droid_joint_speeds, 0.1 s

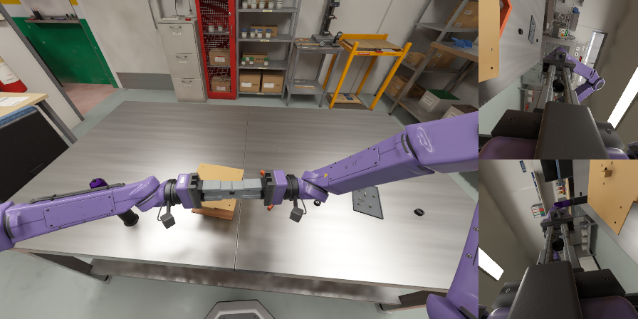R joints 143 19 13 126 104 -81 -45, 399 -10 205, -1 100 0, 0 0 -100, 24. L joints 101 63 64 126 32 -37 -23, 400 14 205, 0 -100 0, 0 0 100, 24. Torso joints 629. Base. Head -3 45. Camera 131 -4 587, 71 -3 -71, -5 -100 0

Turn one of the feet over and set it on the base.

[0.01, 0.02, -0.03, 0.01, -0.02, -0.01, 0.01, 0.59, 0.02, 0.04, -0.02, 0.02, -0.02, -0.03, 0.03, 1.00, 0.000, 0.000, 0.000, 0.00, 0.00, 0.00]
